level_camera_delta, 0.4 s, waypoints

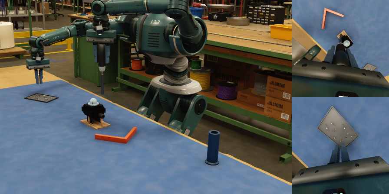R -549 533 1953, 0 100 0, -86 0 -52, 7. L -171 321 1529, 1 100 0, -98 1 20, 34. Base. Camera 1377, 1 30 96, 100 -2 0

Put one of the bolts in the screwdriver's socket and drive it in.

R524514489500576500501 L500499500500500500466 B500500500
